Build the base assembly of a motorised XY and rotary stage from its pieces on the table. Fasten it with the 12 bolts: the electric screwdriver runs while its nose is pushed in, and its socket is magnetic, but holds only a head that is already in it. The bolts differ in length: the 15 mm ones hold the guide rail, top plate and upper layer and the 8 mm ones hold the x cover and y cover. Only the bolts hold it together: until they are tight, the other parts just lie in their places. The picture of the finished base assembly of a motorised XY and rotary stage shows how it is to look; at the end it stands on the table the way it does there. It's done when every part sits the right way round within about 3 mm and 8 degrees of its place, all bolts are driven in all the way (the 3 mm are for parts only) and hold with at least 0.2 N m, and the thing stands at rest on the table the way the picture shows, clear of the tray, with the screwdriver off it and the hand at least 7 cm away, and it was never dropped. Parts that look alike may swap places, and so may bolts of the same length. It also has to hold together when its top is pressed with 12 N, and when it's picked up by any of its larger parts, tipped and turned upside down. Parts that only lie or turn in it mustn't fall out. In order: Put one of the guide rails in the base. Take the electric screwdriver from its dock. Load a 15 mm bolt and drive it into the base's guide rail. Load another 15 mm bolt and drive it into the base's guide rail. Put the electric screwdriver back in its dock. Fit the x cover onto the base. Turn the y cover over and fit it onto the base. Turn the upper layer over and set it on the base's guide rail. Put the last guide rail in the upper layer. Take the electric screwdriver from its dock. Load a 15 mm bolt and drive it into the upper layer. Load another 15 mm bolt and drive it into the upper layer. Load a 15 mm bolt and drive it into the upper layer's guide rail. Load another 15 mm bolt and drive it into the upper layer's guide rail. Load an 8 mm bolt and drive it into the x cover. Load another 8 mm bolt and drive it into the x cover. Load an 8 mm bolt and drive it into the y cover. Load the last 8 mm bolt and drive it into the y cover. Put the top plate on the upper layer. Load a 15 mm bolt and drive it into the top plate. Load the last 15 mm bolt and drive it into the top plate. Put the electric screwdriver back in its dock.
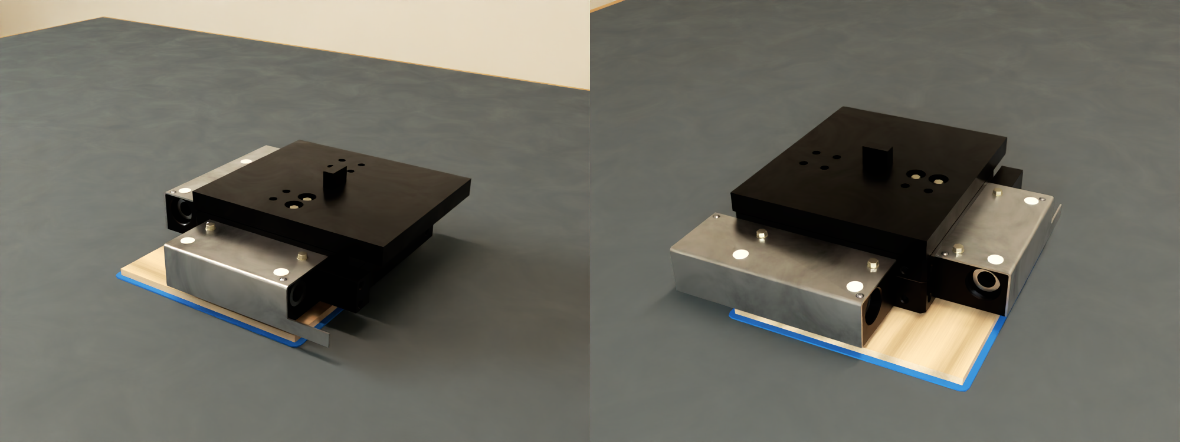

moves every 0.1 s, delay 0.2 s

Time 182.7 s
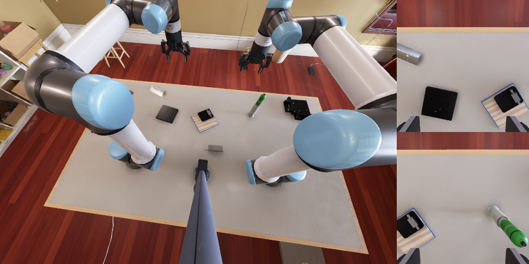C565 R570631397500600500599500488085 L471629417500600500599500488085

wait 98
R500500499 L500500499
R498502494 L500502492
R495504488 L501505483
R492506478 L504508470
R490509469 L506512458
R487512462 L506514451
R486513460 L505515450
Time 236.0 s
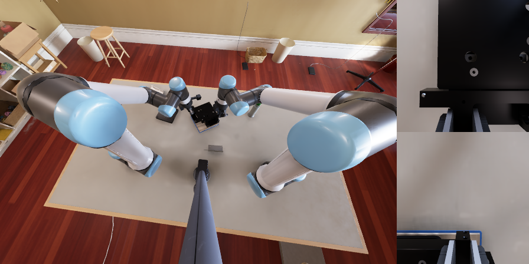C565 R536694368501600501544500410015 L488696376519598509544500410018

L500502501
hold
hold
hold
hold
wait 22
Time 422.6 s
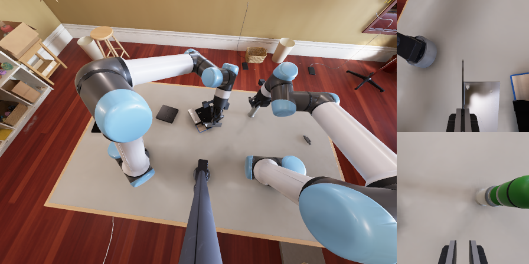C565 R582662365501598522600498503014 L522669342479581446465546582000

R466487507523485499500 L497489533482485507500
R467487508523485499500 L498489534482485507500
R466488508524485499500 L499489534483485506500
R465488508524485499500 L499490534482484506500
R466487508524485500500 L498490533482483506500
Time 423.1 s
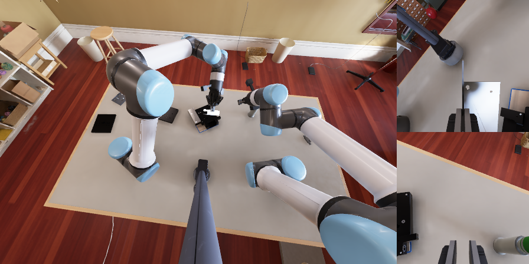C565 R564655369492580559595488528014 L520663360489558419440560552000

R467487508524486500500 L498490534482483506500
R467488508524487500500 L498489534483483505500
R466488507525487501500 L498489534483483505500
R467487507525487501500 L499489533483482504500
R466488507525487501500 L499490535483482504500
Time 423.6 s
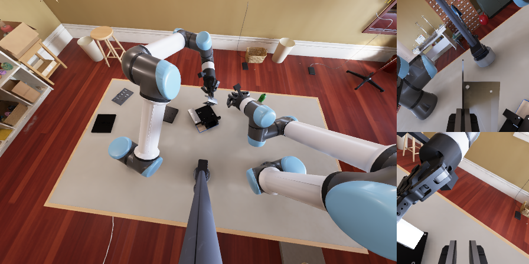C565 R546648373475549584586471543014 L520657378512531406423563511000

R466487507524488502500 L499490535483482504500
R467488507523489502500 L498491532484483504500
R472490505520491502500 L499493525487486503500
R481493504515494502500 L500495518491490502500
R489496502510496502500 L500497510495495501500
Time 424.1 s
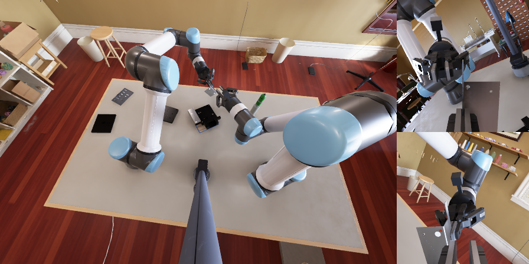C565 R528641376456512589577454544014 L519651396541506409422554468000

L500499504
R499500501 L500500501499499500500
hold
hold
hold
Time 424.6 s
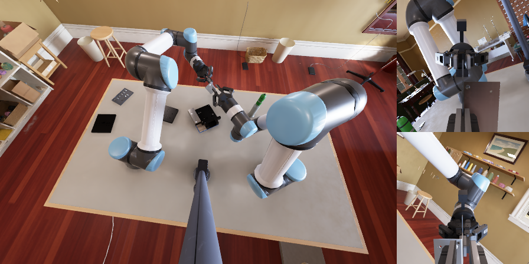C565 R524639377452500588576450541014 L519650399548500412424551459000

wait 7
R500500501
R497501504
R494502509
R490501517500500499500
R487500523
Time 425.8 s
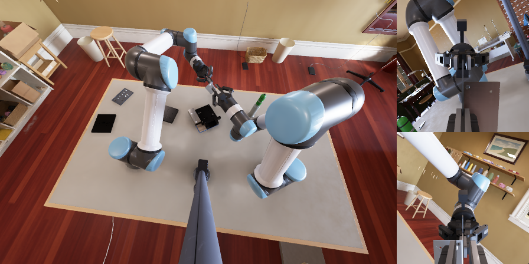C565 R523640378452500588576450542014 L519650399547501412424551459000

R487500524500501499500
R489500521
R491501516
R493500513
R496500508
